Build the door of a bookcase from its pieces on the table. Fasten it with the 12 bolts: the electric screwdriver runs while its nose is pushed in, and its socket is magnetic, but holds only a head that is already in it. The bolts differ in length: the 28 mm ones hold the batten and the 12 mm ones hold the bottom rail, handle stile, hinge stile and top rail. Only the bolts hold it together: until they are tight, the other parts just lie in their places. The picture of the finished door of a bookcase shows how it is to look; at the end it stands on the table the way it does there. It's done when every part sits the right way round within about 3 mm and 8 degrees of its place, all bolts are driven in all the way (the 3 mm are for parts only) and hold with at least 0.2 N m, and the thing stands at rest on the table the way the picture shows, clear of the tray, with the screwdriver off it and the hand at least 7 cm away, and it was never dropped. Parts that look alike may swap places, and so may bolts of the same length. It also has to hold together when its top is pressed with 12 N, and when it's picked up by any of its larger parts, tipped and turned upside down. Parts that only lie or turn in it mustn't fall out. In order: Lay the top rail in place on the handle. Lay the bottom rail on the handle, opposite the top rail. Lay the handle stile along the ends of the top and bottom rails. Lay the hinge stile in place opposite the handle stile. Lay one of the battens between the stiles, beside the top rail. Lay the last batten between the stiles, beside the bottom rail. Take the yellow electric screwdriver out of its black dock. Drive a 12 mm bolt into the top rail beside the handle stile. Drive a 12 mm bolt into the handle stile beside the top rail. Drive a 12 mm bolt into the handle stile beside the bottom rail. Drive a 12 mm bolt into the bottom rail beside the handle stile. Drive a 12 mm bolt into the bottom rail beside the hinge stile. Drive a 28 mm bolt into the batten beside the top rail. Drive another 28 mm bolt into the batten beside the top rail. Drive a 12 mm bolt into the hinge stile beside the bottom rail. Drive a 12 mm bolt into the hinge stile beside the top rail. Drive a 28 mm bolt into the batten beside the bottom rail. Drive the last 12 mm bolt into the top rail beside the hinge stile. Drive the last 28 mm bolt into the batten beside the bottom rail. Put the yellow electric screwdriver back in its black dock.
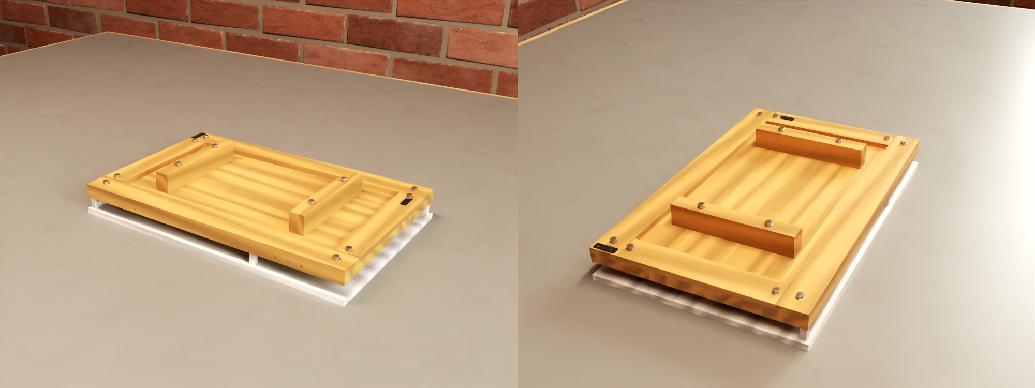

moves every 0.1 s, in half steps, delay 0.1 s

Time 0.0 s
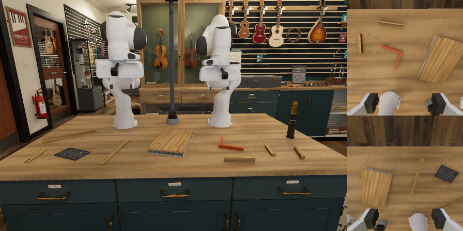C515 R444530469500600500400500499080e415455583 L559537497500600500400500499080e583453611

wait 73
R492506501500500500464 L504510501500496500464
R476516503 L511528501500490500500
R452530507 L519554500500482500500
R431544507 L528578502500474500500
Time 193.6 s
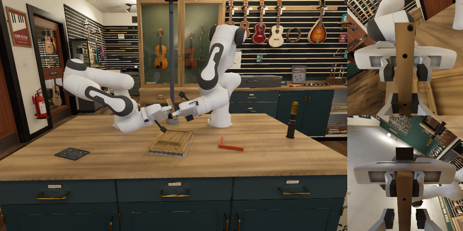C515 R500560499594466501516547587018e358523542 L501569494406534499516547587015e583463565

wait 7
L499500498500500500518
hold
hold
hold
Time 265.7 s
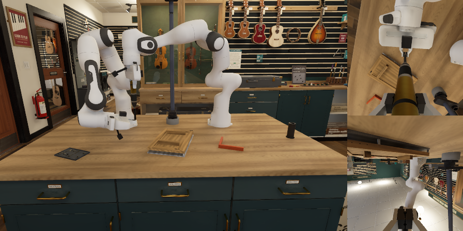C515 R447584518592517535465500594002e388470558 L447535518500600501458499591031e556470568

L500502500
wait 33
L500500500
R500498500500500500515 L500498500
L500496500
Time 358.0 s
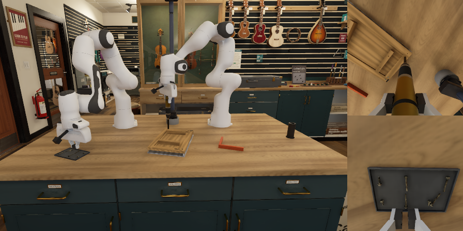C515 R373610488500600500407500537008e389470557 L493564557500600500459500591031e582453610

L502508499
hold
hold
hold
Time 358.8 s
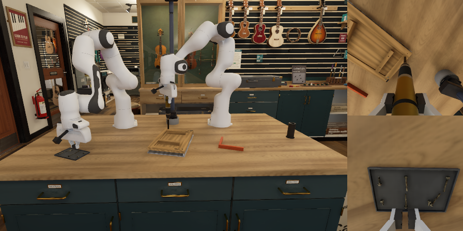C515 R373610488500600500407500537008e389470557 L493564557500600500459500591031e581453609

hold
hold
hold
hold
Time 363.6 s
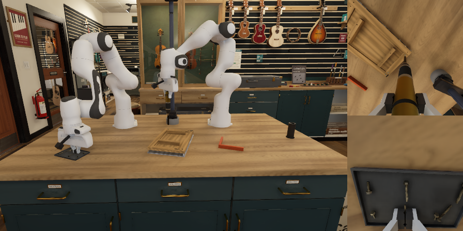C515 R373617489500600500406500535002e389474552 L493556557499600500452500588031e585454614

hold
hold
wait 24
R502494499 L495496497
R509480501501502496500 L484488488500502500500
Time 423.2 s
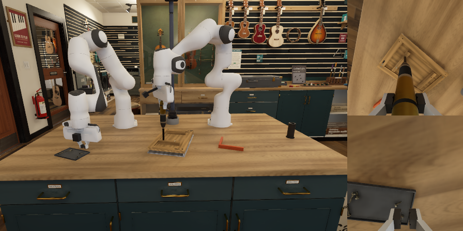C515 R384610487500600500597500474011e379472561 L488560500499600500458500591031e570462574

R499504498500520500506
R497504499500530500500
R497504499500534500500 L503510501
R497506499500534500500
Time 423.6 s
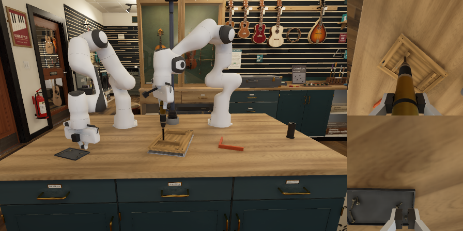C515 R384611487500600500590500456007e380472560 L488560500499600500458500591031e570462574

R497506499500534500500
R497506499500536500500 L500508500
R497506497500536500500
R497506497500534500500 L500510500
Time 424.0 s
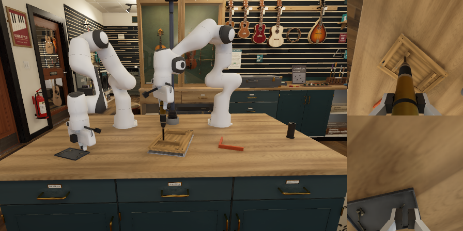C515 R383612487500600500575500434007e381473558 L488560500499600500458499591031e570462574

R497506499500534500500
R497504499500534500500
R497506499500534500500
R497506497500534500500 L503510501
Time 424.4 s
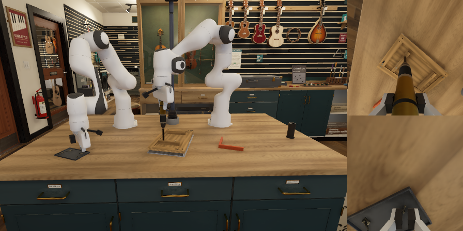C515 R383613486500600500555500417007e382473557 L488560500499600500458499591031e570462574

R497510499500534500500
R497512499500530500500
R500516500500516500500
R500516500
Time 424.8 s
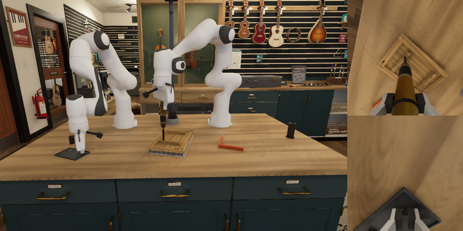C515 R382616486500600500537500407007e383474555 L488560500499600500458500591031e570462574

R500510500500500500500 L500510500
R500504500
hold
R500502500
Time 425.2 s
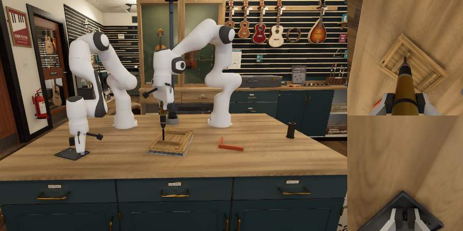C515 R382617486500600500537500407007e383475554 L488561500499600500458499591031e570462574

hold
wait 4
R500500500500500500493
L503510501498494501500
L503506501498486501500
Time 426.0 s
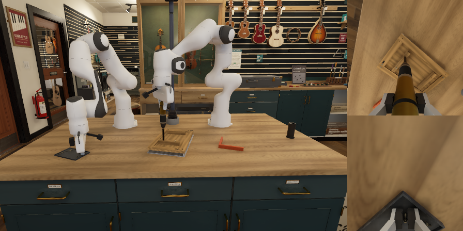C515 R382617486500600500537500407002e383475553 L488561500499600500457500590031e570462574

L502478499
L500448500500496500500
L500448500
L500466500
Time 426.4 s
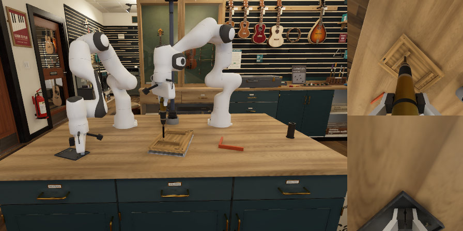C515 R382617486500600500537500407002e383476553 L488553500499600500452500588031e571460577

L502488499
L500494500
hold
hold
hold
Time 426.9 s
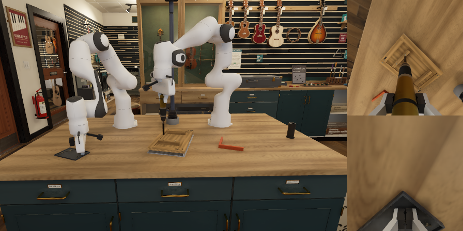C515 R382617486500600500537500407002e383475553 L488552500499600500452500588031e571460578

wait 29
R503490501500504500500 L490492503
R508472506501512497500 L475484512
R520458510507530489500 L453470523500502500500
R538454520514556479500 L436458535500504500500
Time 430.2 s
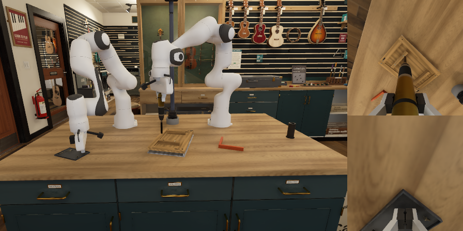C515 R384612487504600502526501404002e384472557 L483549503499600500453500588031e570460577

R552456525520574471500 L425452541500504500500
R560460529528582468500 L418450540498504501500
R562464531537584470500 L416450539500504500500
R563466533542584472500 L416448539500504500500
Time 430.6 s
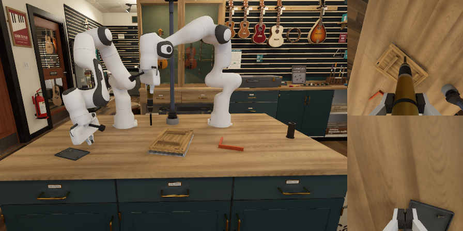C515 R396604493528595511470520407002e386467564 L466538512499600500455500589031e565462576

R563468533547582475500 L420452540500504500500
R563472533553578475500 L425456536500504500500
R565474532558574477500 L438466528501504502500
R567472531563572480500 L450478520
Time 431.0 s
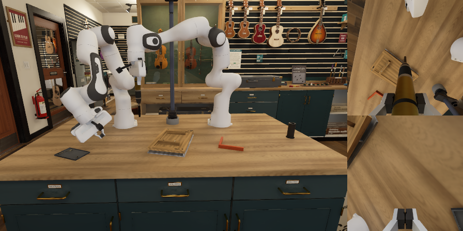C515 R411597501556580522430559460002e388465566 L449529520499600500458500591031e557467573

R568474531568568483500 L468492510
R568476531572564483500e489506493 L486506502500502500500
R568478531575558485500 L497506497
R565478532579554485500
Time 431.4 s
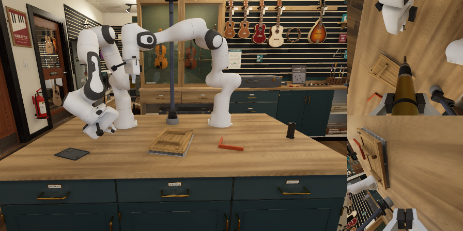C515 R424592507573563528432570521002e388465566 L446529520499600500459500591031e555469572

R565478534584548488500
R565476534587542489500 L500498500
R564476530585536490500
R555480529581530491500
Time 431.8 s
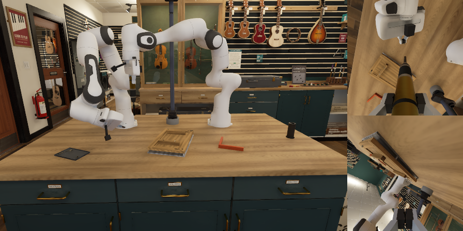C515 R439587514588534533455535582002e387467562 L446529520499600500459500591031e555469572

R547484523569520493500
R538486520555512493500
R527488512541508496500
R517492507527506498500
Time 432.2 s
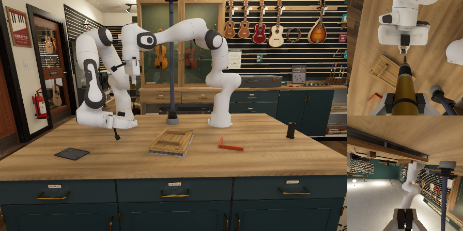C515 R447584518592518535464502593002e386470559 L446529520499600500459500591031e555469572

R508496504512502498500
hold
hold
hold
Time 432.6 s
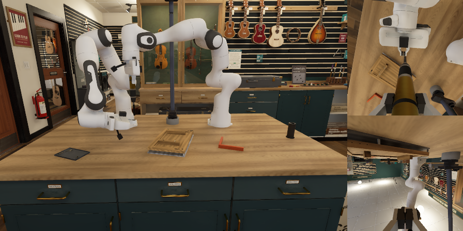C515 R447584518592517535465500594002e385471558 L446529520499600500459500591031e555469572

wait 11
L503506495
L507516487
L507520487
L502516493
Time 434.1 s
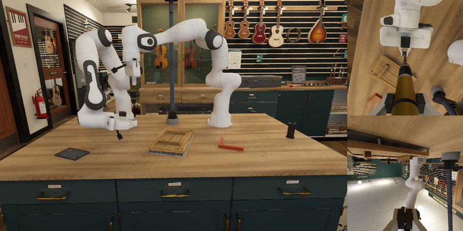C515 R447584518592517535465500594002e385471558 L447533518499600500459500591031e555469571

L500510500
L500508500
hold
L500502500
hold
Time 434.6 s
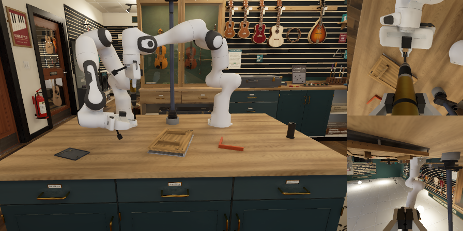C515 R447584518592517535465500594002e385471558 L447534518499600500459500591031e555469571

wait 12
L500502500
L500506500
L500512500
L500512500
L500510500
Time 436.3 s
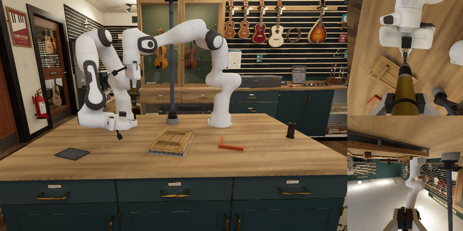C515 R447584518592517535465500594001e385471558 L447535518499600500459500591031e555469571

L500510500
hold
L500504500
L500498500
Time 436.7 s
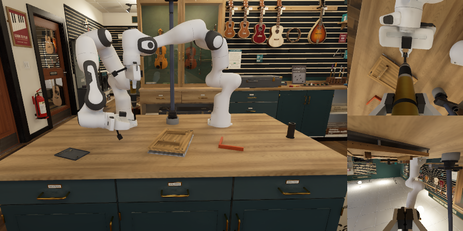C515 R447584518592517535465500594002e385471558 L447535518499600500458500591031e555469571

hold
hold
R500498500
hold
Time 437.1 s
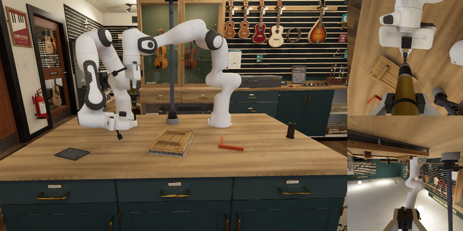C515 R447584518592517535465500594001e385471558 L447535518499600500459500591031e555469571

hold
hold
hold
hold
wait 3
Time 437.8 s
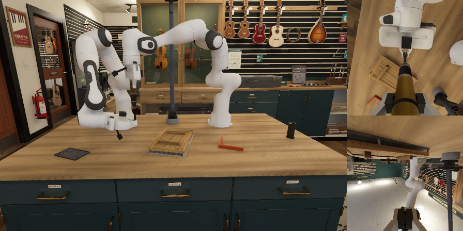C515 R447584518592517535465500594001e385471558 L447535518499600500459500591031e555469571

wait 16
L500500500
R500498500500500500515 L500498500
hold
R500500500 L500498500
L500498500
hold
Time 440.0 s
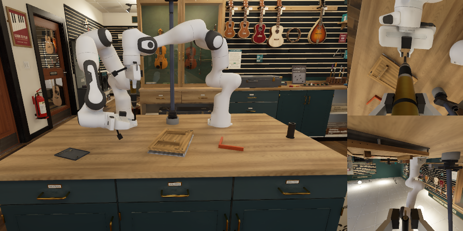C515 R447584518592517535465500594016e385471558 L447535518499600500459500591031e555469571

R488500495 L509494503
R469500487 L526492511
R451504478492500507500 L540496521
R442512470482498516500e493494513 L552508532
